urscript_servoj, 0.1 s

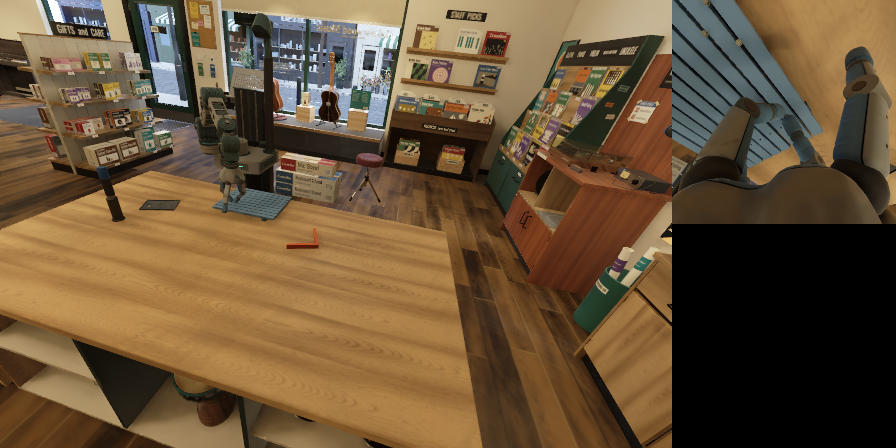R joints 24 -71 40 86 3 55 123, 523 254 70, 2 -3 -100, 20 -98 3, 2, tips 0 -12 157, 102 0 154, 0 10 156, -103 0 153. Torso joints 541. Base. Camera 1580 959 695, -84 -16 -51, -24 96 10
servoj([0.4194, -1.2469, 0.7009, 1.4971, 0.0496, 0.9529, 2.1487])
rq_move(251)
set_thumb([0.000, -0.012, 0.157])
set_index([0.102, 0.000, 0.154])
set_middle([0.000, 0.010, 0.156])
set_ring([-0.103, 0.000, 0.153])
set_torso([0.541])
set_base([0.000, 0.000, 0.0000])

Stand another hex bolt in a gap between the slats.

servoj([0.3356, -1.2465, 0.7150, 1.4692, 0.0284, 0.9617, 2.3108])
rq_move(255)
set_thumb([0.000, -0.009, 0.155])
set_index([0.103, 0.000, 0.153])
set_middle([0.000, 0.005, 0.154])
